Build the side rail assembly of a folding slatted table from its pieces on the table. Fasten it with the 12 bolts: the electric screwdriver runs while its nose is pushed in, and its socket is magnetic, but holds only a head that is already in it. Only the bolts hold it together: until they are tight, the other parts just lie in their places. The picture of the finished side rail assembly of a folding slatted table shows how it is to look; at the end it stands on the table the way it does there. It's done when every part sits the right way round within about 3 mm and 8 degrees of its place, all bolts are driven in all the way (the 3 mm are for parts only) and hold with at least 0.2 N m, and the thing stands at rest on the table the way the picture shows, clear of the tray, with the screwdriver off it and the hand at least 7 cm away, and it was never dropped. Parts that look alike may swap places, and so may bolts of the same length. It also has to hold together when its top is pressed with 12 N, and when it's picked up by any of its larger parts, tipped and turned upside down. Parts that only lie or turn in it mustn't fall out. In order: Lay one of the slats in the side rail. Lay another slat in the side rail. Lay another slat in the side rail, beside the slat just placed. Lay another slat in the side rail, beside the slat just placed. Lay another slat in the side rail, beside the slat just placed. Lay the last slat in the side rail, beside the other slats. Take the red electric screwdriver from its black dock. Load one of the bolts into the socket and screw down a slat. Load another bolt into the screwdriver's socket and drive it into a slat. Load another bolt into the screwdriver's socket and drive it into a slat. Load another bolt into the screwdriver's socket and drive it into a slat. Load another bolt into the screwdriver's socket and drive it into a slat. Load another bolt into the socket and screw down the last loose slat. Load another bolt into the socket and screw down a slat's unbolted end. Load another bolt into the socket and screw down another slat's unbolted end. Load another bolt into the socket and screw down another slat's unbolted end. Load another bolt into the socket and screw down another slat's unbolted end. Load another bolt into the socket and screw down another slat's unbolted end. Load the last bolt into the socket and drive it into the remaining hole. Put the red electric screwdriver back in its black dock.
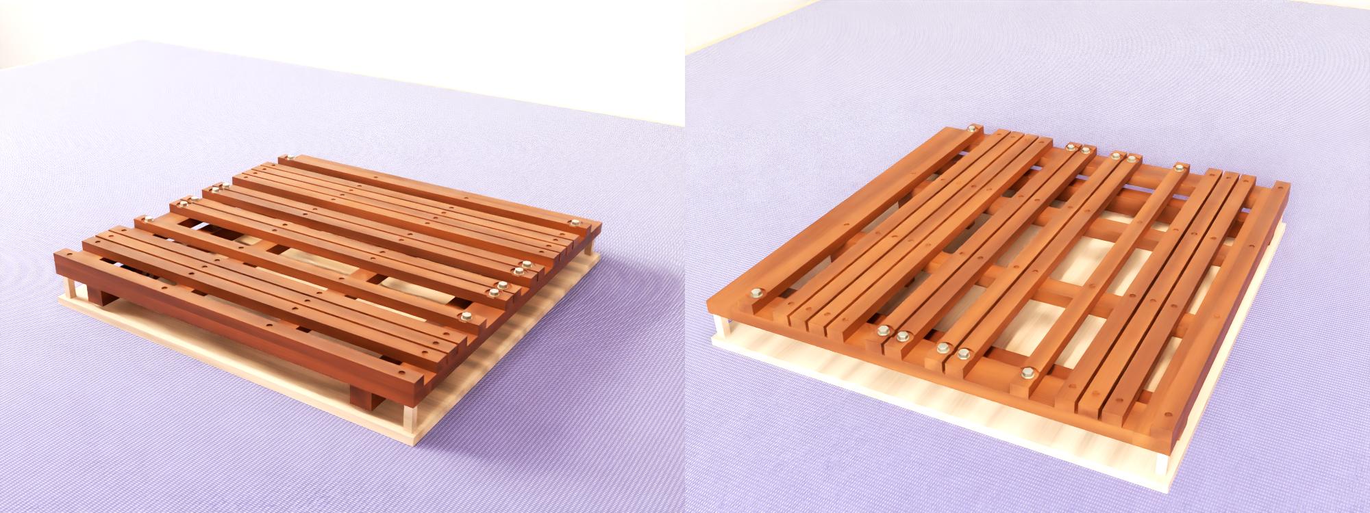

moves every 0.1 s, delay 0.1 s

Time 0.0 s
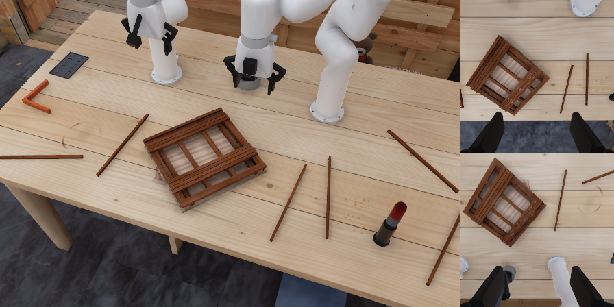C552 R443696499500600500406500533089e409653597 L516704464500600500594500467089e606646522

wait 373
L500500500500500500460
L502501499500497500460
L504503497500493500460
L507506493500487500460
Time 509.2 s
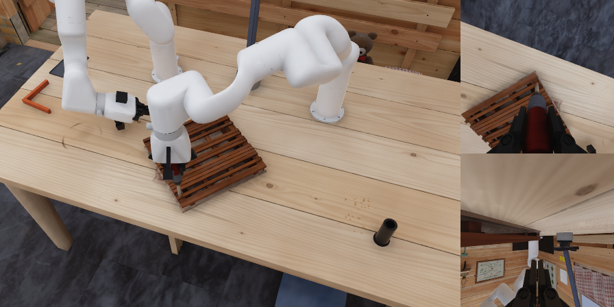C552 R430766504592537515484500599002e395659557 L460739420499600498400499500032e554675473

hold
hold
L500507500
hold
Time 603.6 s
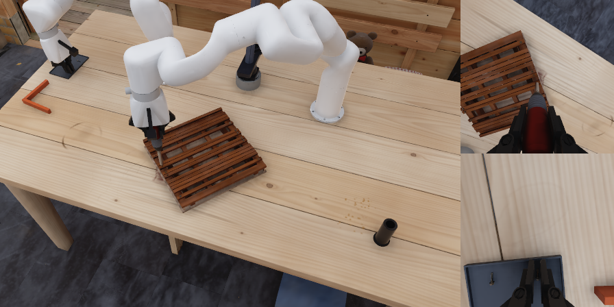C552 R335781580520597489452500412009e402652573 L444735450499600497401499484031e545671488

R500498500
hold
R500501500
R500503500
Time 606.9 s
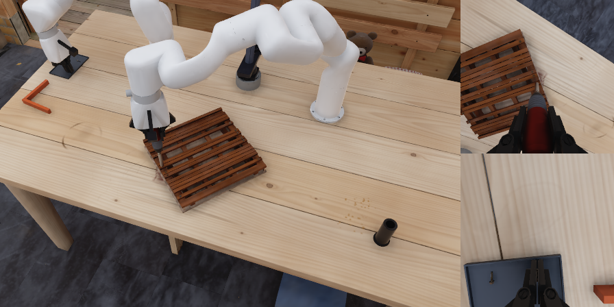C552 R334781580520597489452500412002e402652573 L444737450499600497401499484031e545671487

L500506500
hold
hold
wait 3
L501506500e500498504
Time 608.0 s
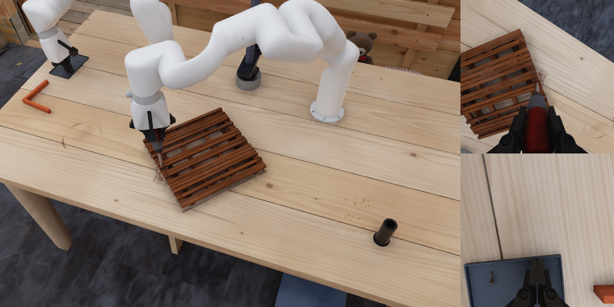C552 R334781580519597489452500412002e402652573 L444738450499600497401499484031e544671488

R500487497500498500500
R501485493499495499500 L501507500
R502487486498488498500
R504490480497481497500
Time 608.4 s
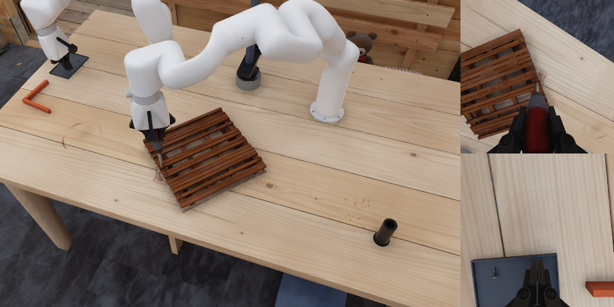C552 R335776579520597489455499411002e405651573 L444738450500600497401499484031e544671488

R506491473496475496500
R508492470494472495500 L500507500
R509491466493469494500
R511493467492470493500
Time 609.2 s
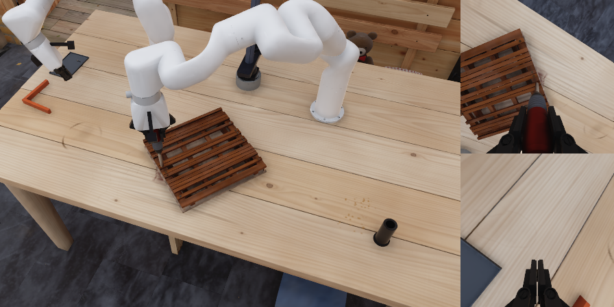C552 R343769554540591496532481407002e405651569 L443738450500600497401499484031e544671488

R519493472487472492500
R520493472486472492500 L500507500
R521494473486473492500
R523495474485473491500
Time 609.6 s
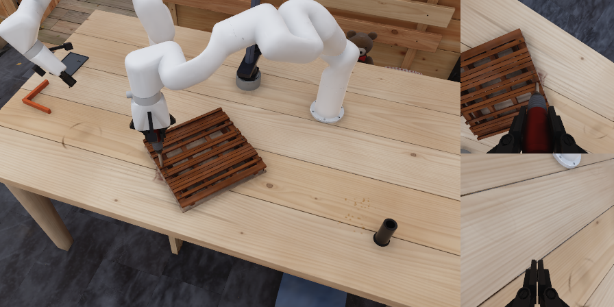C552 R351766542551586499565461435002e404652567 L444739450499600497401499484031e544671488

R524496475484473491500
R526497477483474491500
R527497478482475491500 L500507500
R529498478481475490500
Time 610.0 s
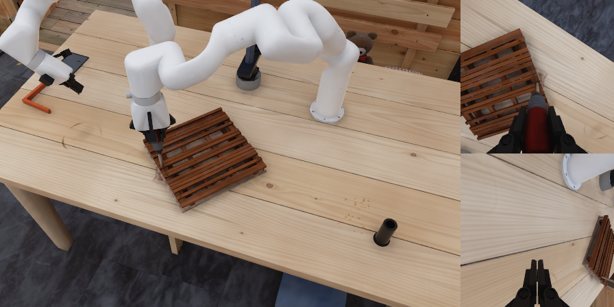C552 R361764531561579503577441476002e403653564 L444739450500600497401499484031e544671488

R530498478481476490500
R531498480481477490500e495503499 L501507500
R534499481480477489500
R534500483479478489500
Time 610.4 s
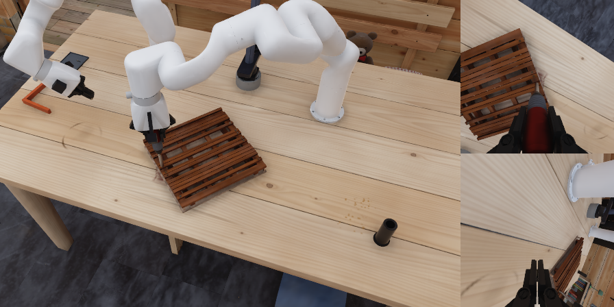C552 R375763522571570506568430523002e401654563 L444739450500600497401499484031e544671488

R535500483478480489500
R537501484477480489500 L500507500
R538502486477481489500
R537501486477482489500
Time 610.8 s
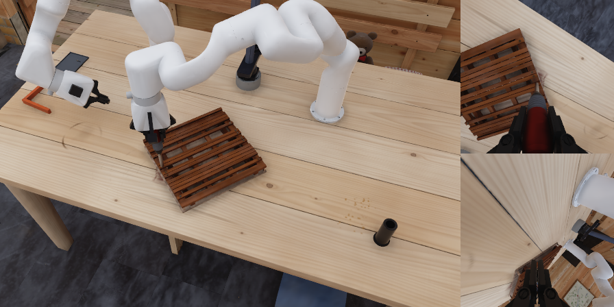C552 R390763514579560509542435564002e400655561 L444739450499600497401499484031e544671488

R541501485476482488500
R542502487475483488500
R546504487474484487500 L500507500
R548505487474485488500
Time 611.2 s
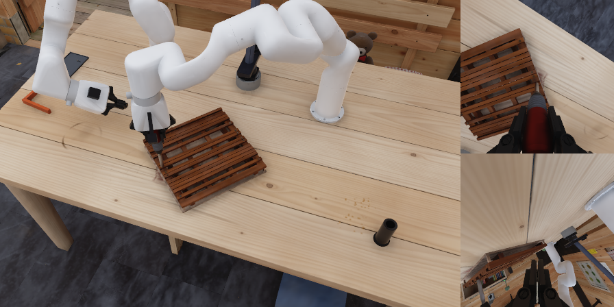C552 R407764508586550512511458590002e399656559 L444739450500600497401499484031e544671488

R544504489476487489500
R537503493480490491500 L501507500
R526502496486494493500
R515501498492497496500
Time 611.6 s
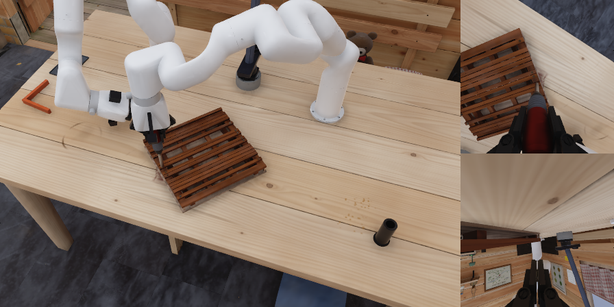C552 R426765504591539515487493599002e396658557 L444739450500600497401499484031e544671488

R506501499496499498500
L500507500
hold
hold
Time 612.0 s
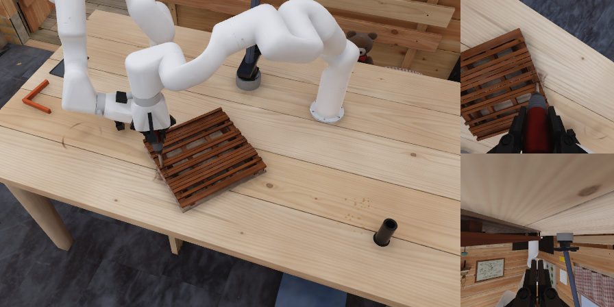C552 R430766503592537515484501599002e395659556 L444739450499600497401499484031e544671488

hold
hold
L500507500
hold
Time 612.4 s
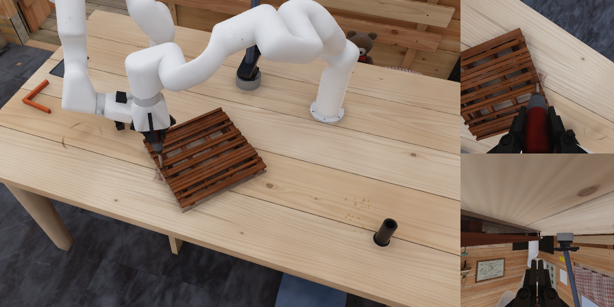C552 R430766503592537515484501599002e395659556 L444739450499600497401499483031e544671488

hold
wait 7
L501504500499498500500
L501502500499497500500
L501499500500497500500
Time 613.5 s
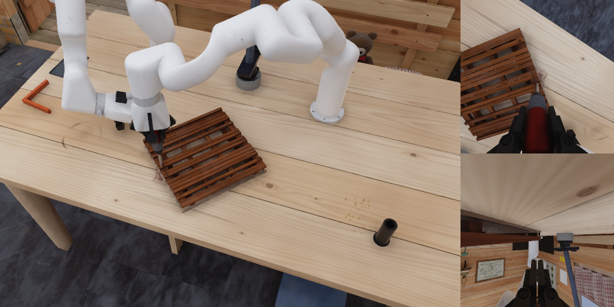C552 R430766503592537515484501599002e395659556 L444739450500600497402499482031e544671488

L501497500500497500500
L500495500
L500493500500499500500
L500492499
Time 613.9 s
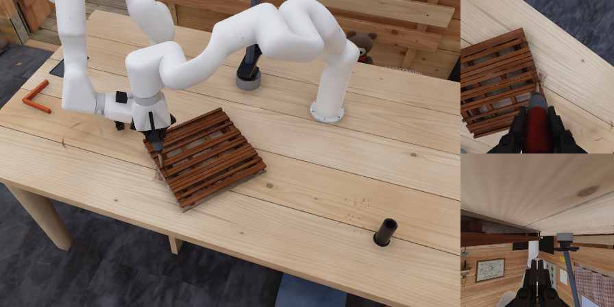C552 R430766503592537515484501599002e395659556 L444739450499600497402499479031e544670488

L500494500
L500498501
hold
hold
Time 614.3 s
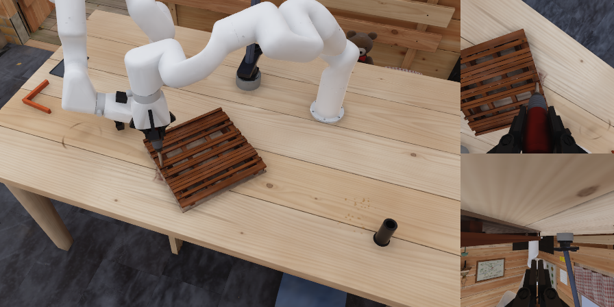C552 R430766503592537515484501599002e395659556 L444737450499600497402499478031e544670489

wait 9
L500498500
L500492502
L499487506500501500500
L496486515500503500500
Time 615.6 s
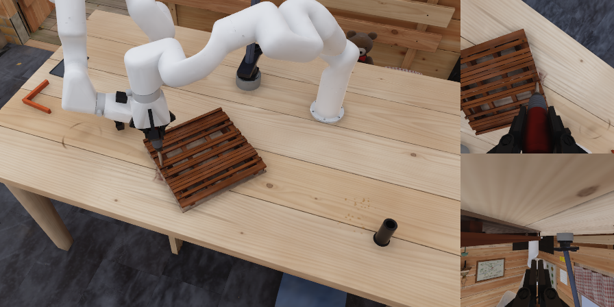C552 R430766503592537515484501599002e395659556 L444736450500600497402499478031e544670489

L495490525500506500500
L494490537500508500500
L492486545500510500500
L490485549500511500500
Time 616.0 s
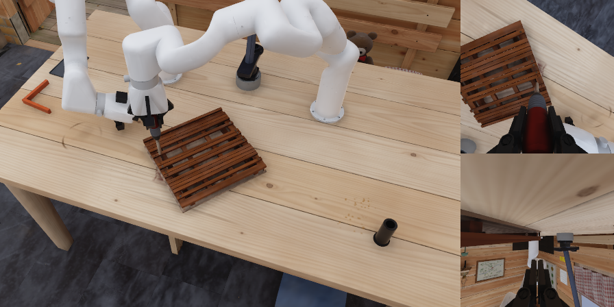C552 R430766503592537515484501599002e395659556 L442731460499600497401499486031e545668492

L491487548500510499500
L492486549500510499500
L492484551500511500500
L492486548500511500500
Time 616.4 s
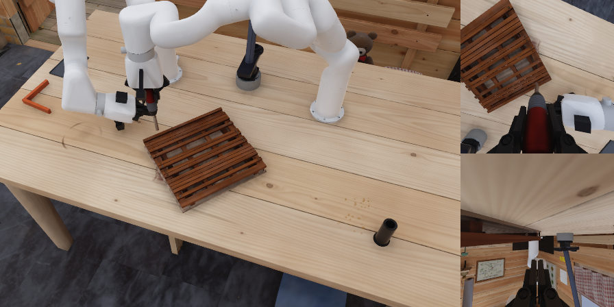C552 R430766503592537515484501599002e395659556 L438724481499600498400499502031e544666499

L492487543501510500500
L494488536501508500500
L496491526500506500500
L498496514
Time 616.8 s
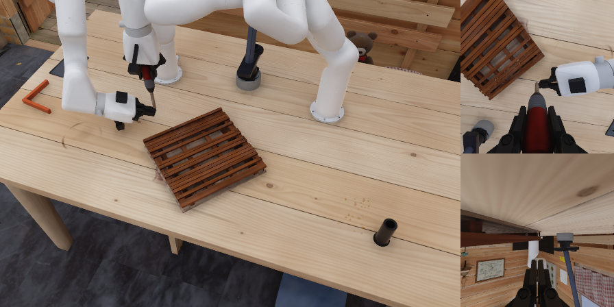C552 R430766503592537515484501599002e395659556 L435719500499600498401499516031e541666504

L499499506
hold
hold
hold
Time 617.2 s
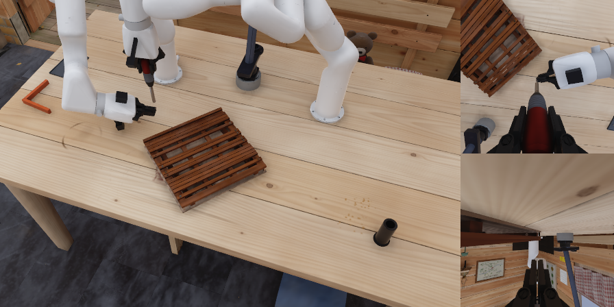C552 R430766503592537515484501599002e395659556 L434718504499600498402499519031e541666506

L500499500
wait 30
L500500500
L500503500
L500507500
L499511499
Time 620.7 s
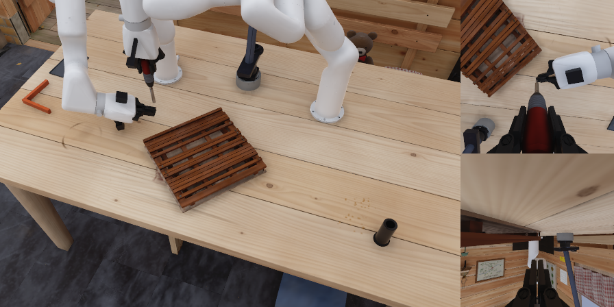C552 R430766503592537515484501599002e395659556 L434719504499600498402499519031e541666506

L499513499500500499500
L500510500
L500505501
L499501500
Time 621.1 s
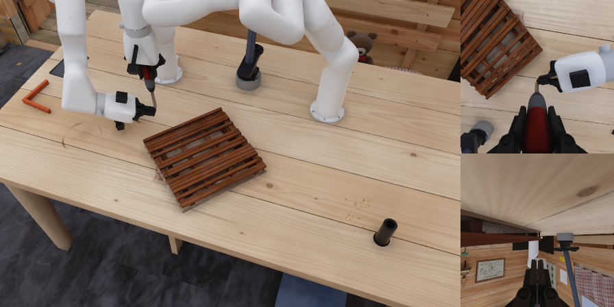C552 R430766503592537515484501599002e395659556 L434724504500600498402500519031e540667505

L500503499
L501504499
L500501500
L500500500
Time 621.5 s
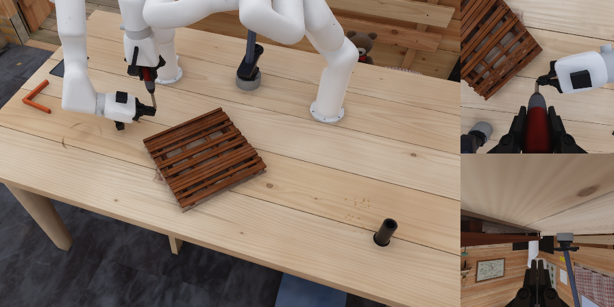C552 R430766503592537515484501599002e395659556 L434726504500600498402500519031e540667505

hold
L500500500
hold
hold
hold
R500499500
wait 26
R500500500500500500514
R500500500500500500506
hold
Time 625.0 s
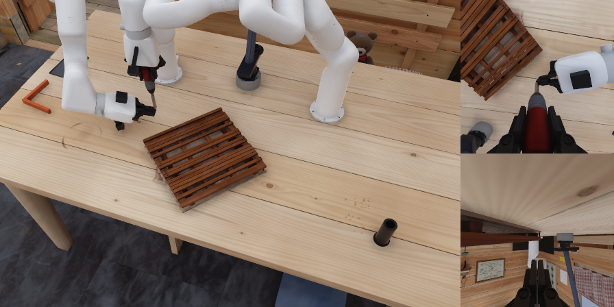C552 R430766503592537515484501599002e395659556 L434726504500600498402500519031e540666505

hold
R498500500 L499495500
R493499500 L500488500
R486498500502501501500 L501485497
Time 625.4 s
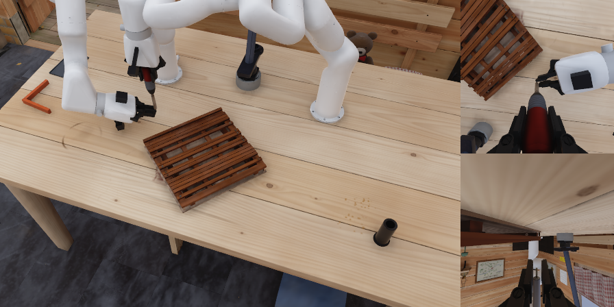C552 R430766503592537515484501599012e395659556 L434726504500600498402500519031e540667505

R481497502506503503500 L502488491
R475496505512505506497 L503497480
R465495509518509509500 L505504469
R457494512522512510507 L508508459
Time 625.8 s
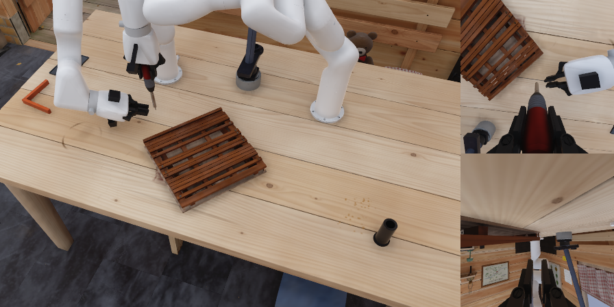C552 R422765504591540514489491599012e396658557 L434721500500600498402500519031e541666504

R454497515524514511500 L509510454
R454498516525514512500 L509511450500500501500e508501481
R455498517525516512500 L509512449
R457498519525517511500 L508512449
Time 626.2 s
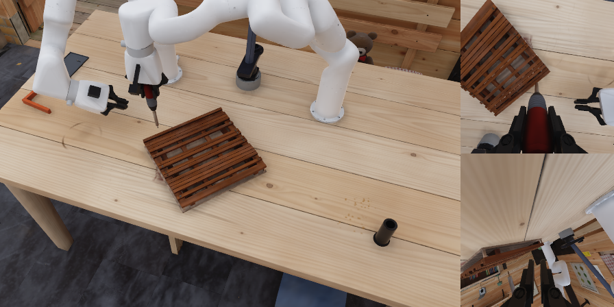C552 R403763510586551512513457589009e398656560 L438726480499600498402500519031e544666498

R458499521525518511500 L506510450
R461499521523519511500 L506508454
R465499522522519512500 L506507464
R465500524522520512500 L503505477
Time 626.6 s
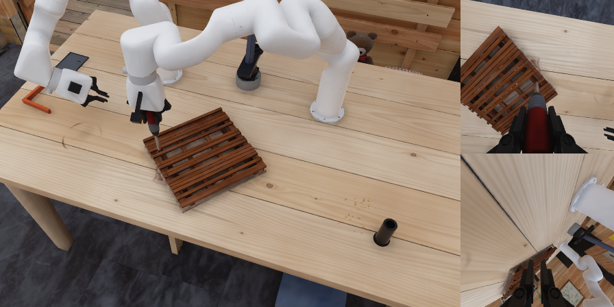C552 R385762519579561509544434561009e399655562 L441731459499600498402499519031e544670490

R467502523522521511500 L501502488
R467503523521522510500 L501500495
R469502525520523510500
R471502527519524510500 L500499499
